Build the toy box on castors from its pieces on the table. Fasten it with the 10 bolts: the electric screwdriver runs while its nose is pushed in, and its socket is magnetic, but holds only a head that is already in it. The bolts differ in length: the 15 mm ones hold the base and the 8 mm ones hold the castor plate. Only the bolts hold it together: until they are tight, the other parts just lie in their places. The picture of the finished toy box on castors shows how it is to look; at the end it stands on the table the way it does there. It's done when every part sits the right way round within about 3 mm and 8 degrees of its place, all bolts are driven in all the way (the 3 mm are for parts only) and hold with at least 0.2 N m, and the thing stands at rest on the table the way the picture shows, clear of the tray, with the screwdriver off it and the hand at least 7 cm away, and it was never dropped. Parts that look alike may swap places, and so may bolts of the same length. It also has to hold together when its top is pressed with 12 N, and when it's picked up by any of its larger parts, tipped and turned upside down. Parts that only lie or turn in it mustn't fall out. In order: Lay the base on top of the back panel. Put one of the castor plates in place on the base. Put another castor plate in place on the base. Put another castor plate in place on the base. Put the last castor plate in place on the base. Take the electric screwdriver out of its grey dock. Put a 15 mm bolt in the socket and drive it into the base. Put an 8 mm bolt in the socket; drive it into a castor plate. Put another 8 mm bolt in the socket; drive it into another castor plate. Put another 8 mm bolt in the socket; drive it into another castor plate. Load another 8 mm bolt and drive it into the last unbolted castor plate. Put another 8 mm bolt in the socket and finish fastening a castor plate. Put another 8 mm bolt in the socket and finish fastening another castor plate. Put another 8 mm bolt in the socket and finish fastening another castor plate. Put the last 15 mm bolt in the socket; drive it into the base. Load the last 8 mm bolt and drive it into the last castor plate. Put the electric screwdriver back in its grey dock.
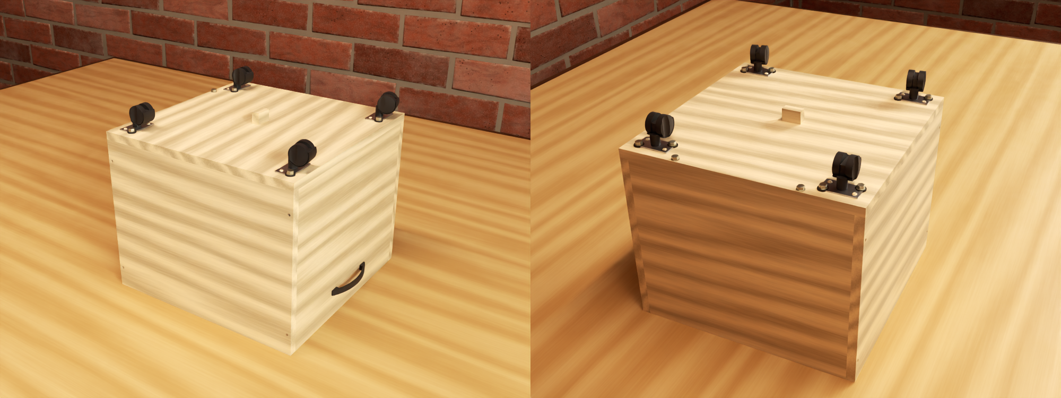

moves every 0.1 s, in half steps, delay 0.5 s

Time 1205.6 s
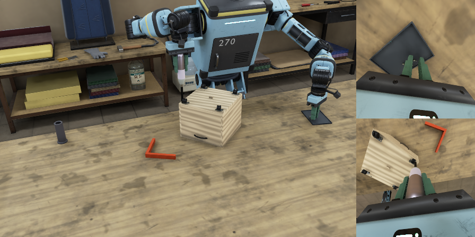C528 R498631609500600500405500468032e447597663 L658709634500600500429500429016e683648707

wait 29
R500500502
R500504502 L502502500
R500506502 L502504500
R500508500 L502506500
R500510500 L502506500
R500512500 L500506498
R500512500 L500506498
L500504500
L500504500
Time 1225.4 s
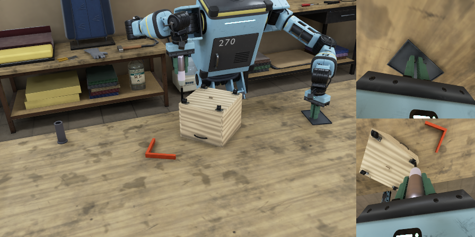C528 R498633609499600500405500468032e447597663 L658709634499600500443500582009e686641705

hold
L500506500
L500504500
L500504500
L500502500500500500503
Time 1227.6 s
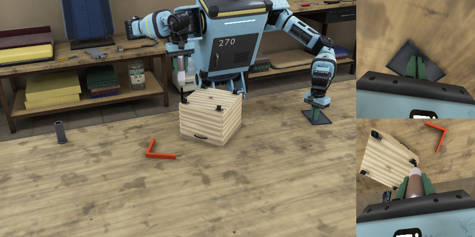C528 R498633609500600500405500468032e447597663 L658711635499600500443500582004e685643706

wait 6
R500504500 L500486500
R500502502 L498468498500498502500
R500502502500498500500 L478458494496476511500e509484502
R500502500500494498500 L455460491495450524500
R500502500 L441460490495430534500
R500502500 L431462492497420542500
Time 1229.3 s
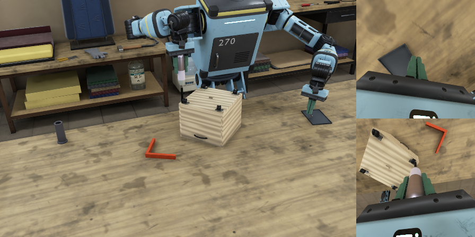C528 R498632610500600500406500466032e446597664 L647699633478597491413485546002e688643710

R498486502 L425456491531428561500
R500484502e502488500 L425456491536434562500
R502484502 L425454491540438563500
R500474500500502500500 L427450491544444564500
R500462502 L427450493549450567500e475536505
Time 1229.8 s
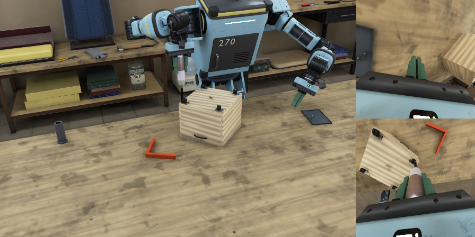C528 R497632610500600500406500465032e446597664 L626687631446581477424441473002e686650714

R509444502500504500500 L429448493551456569500
R524434505500506500500 L429450495556460570500
R557448510e532468477 L436452495553468565500
R592474517 L446462495547478556500e462530502
R605494521e550476465 L462474496533486542500
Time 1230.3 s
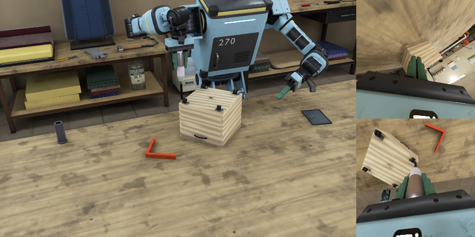C528 R497625610500600500406500466032e447594664 L606674628422552465494439421002e680660717

R603504523 L475492499524492528500
R603494523 L485486499512496516500
R603504523 L490496502508498509500
R604502519e569480467 L494498501506498507500
R606498516
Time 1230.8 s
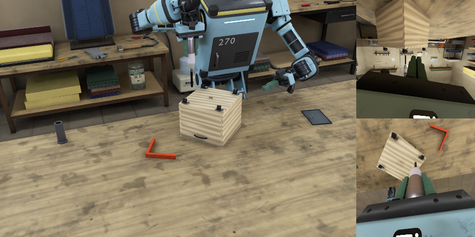C528 R515616613499600500405499469032e457588656 L590664627411522460538489408002e670668718

R604498517 L498500500
R602494519 L500494500500500500500
R601500522e580482481
R601498524
R601498524
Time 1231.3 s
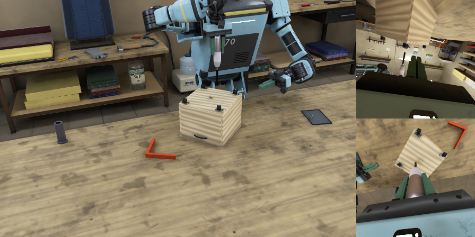C528 R543616619499600500405499469032e475583647 L587662627410517459541500409002e668671718

R599502524
R584502519
R564502511e558492502
R542504505
R526506505
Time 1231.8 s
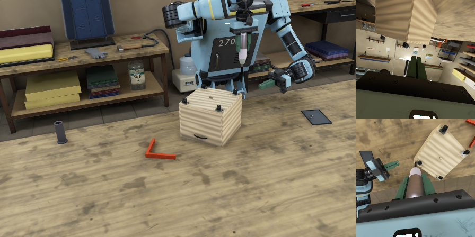C528 R571616625500600500405500469032e498579641 L587661627410516459541500409002e668670718

R513506503
R506506501
R504504499
hold
R500500502
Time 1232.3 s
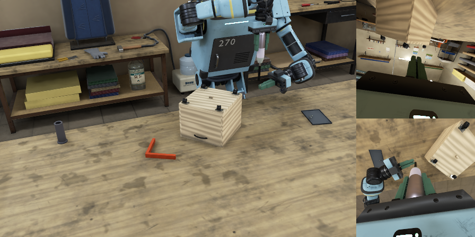C528 R587618628500600500405500469032e512578641 L587661627410517459541500409002e668670717

R498500502
hold
hold
hold
hold
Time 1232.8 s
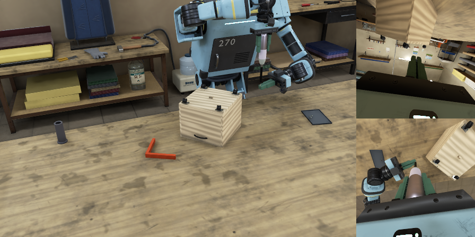C528 R588619628500600500405500468032e513579641 L587661627410517459541500409002e668670717

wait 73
R500500500
R500502500
R500504500
R500506500
R502506500
R502506500
R500506500
R500506500
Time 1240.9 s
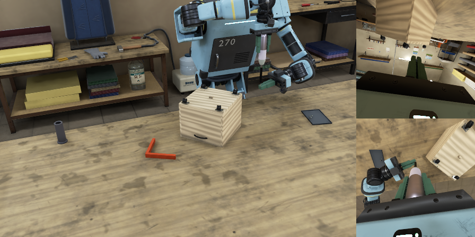C528 R588620628500600500405500469032e513579641 L587662627410517459541500409002e668670717

R500504500
R500506500
R500508500
R498510500
R498512500
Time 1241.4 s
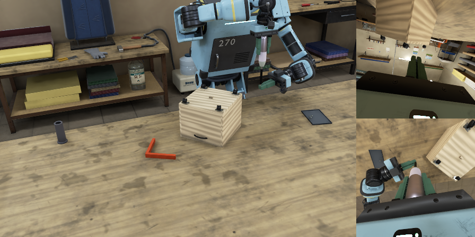C528 R588622628500600500405500468032e513581640 L587662627410517459541500409002e668670718

R500512500
R500510502
hold
R500502502
R500498502
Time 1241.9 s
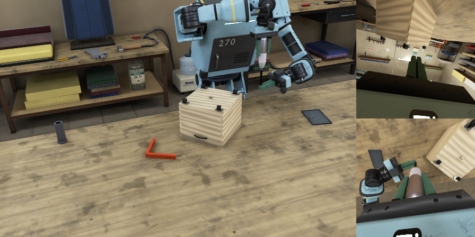C528 R588623628500600500405500468032e513581640 L587662627410518460541500409002e668670717

R500498502
R500498502
hold
R500500502 L500498500500500502500
hold
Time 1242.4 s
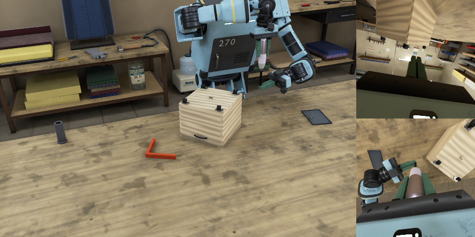C528 R588623628499600499405499468032e513581640 L587662627410517460541500409002e668670717

hold
hold
hold
hold
hold
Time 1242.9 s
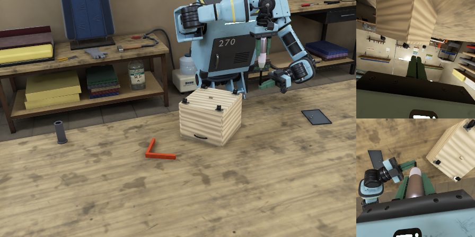C528 R588623628500600499405499469032e513581640 L587662627410517460541500409001e668670717

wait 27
L500498500500500500514
L498500500500500500511
hold
hold
hold
R502492500 L509502504
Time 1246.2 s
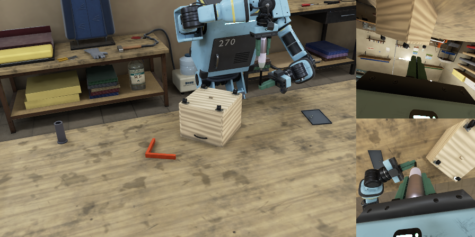C528 R588623628500600499405499469032e513581640 L587662627410517460541500409003e668670718

R502478500 L525508511
R488470501e489482506 L538518514487504486500
R466472503 L544528515468510466500e530484516
R438480505 L548534514452518449500
R417482505 L555532511442524439500
R403504504 L556550513443532434500
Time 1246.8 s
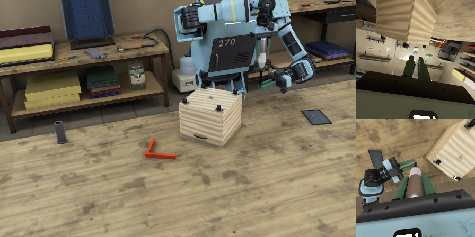C528 R588621628500600500405500469032e513581640 L590662628410516459541500409012e669670719

R399496505 L555540509441538435500
R411508507 L555542511443544434500
R437528503 L554542513446548436500
R467536499 L558538512448554437500
R489534498 L560538512454560438500
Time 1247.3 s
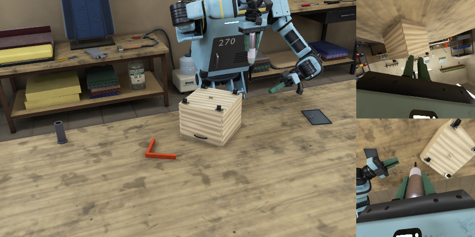C528 R570618629500600500405500469032e496579642 L603671632416541463512447416012e679664722

R498526500 L562536513459564439500
R500518502 L560532514461568443500e524462489
R500510500 L560532514466572446500
R500506498 L562534513470574447500
R500504498 L562536513475578448500
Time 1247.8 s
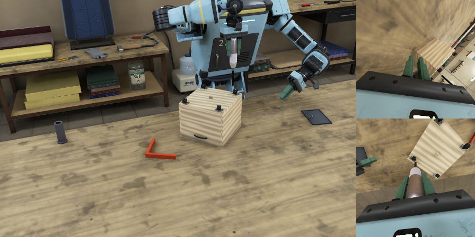C528 R556624629500600500405500469032e481584643 L619682635434570471441429462012e686656720

L562536513481582451500
R500500500 L563534515486586454500
L563532515490586455500
L561532516495586458500
R500498500 L558534514502584463500e500476482
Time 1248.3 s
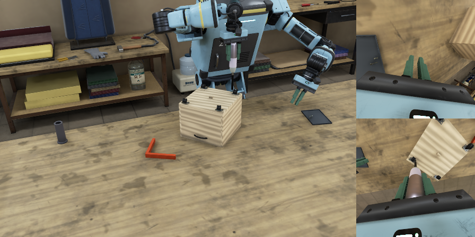C528 R556628629500600500405500469032e481586643 L635692638460590482412467534012e691647717

L548534512506570470500
L534532507506550480500
L520530506504528489500
L507520503
L500514502
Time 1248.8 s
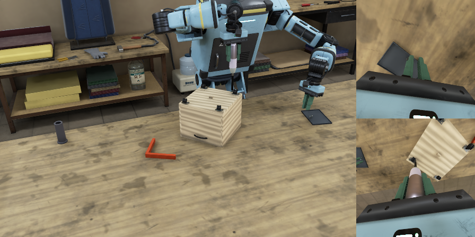C528 R556628629500600500405500469032e481586643 L652701642490599496460499592012e692641713

L500508500
hold
hold
hold
hold
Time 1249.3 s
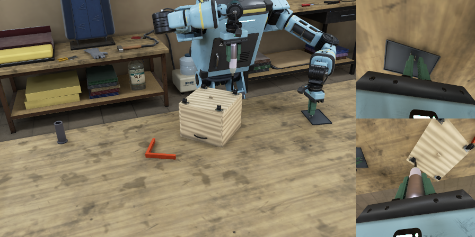C528 R556628629500600500405500469032e481586643 L657708644499600500483500599012e691641712

L500500500
hold
hold
hold
hold
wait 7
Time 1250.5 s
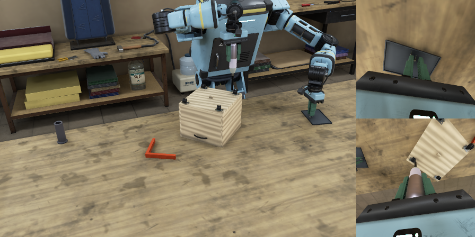C528 R556628629500600500405500469032e481586643 L657708644499600500483500599012e691642712

hold
hold
hold
hold
hold
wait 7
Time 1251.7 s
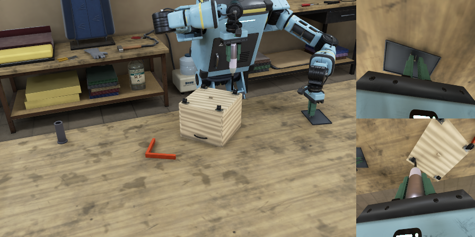C528 R556628629500600500405500469032e481586643 L657708644499600500483500599012e691642712

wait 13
R502500498
R503502495
R505504495
R505504495
R502502498
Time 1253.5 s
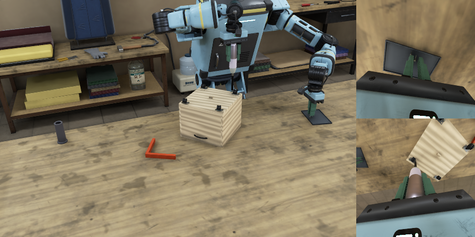C528 R556628629500600500405500469032e481586643 L657708644499600500483500599012e691642712

R500502500
R500502502
R500502502
R500502502
R500502502
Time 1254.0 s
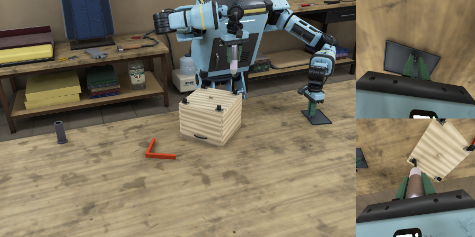C528 R557630628500600500405500468032e482587643 L657708643499600500483500599012e691642712

R500502500
R500502498
R499502494
R499502494
R499502494
